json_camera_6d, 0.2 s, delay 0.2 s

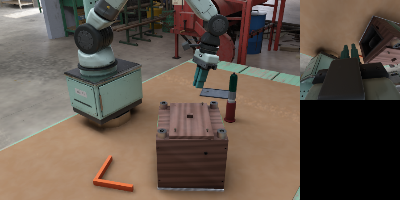R 182 -60 1049, -21 91 35, 35 40 -85, 11. Camera 634, -4 -89 -45
{"arm": {"position": [0.182, -0.060, 1.049], "rotation": [0.914, 0.059, 0.401, 0.346, 0.404, -0.847], "gripper": 0.011}}

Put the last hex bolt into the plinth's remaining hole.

{"arm": {"position": [0.198, -0.071, 1.111], "rotation": [0.690, -0.135, 0.711, 0.715, 0.280, -0.641], "gripper": 0.011}}
